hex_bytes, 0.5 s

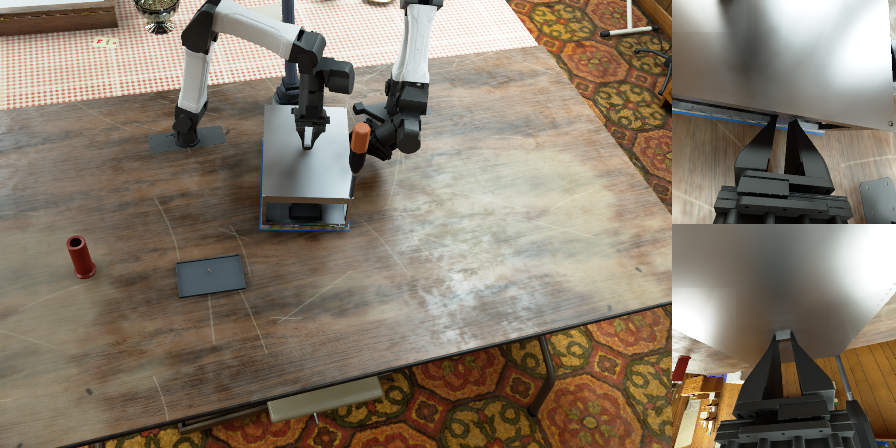R 37 1175 1189, 1 88 -47, 100 1 4, 17. L 134 1245 1267, -71 70 -3, -5 0 100, 16. Camera 2071, 7 78 63, 100 -9 0

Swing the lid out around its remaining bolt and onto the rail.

800800800800800800E78800800800800800800ECA
